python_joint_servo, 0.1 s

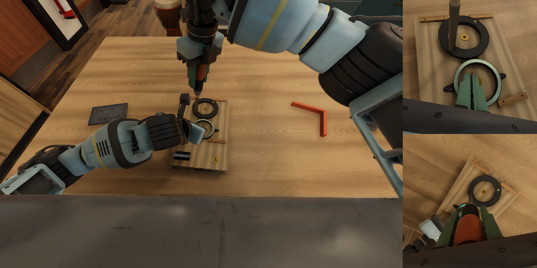R joints 123 7 -78 72 -90 98 24, 560 15 191, 0 9 -100, 67 -74 -7, 37. L joints 78 26 -68 124 25 -83 -130, 484 15 49, 58 -33 -75, -50 -87 1, 2. Torso joints 349. Base. Camera 199 0 474, 52 1 -86, 1 -100 0
right.servo_j([2.139, 0.120, -1.361, 1.255, -1.569, 1.703, 0.410])
right.gripper.move(0.037)
left.servo_j([1.361, 0.462, -1.181, 2.162, 0.428, -1.445, -2.269])
left.gripper.move(0.002)
torso.move(0.349)
base.move(0.000, 0.000, 0.000)

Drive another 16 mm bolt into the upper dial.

right.servo_j([2.143, 0.091, -1.365, 1.192, -1.560, 1.721, 0.092])
right.gripper.move(0.027)
left.servo_j([1.353, 0.462, -1.193, 2.134, 0.435, -1.444, -2.274])
left.gripper.move(0.000)
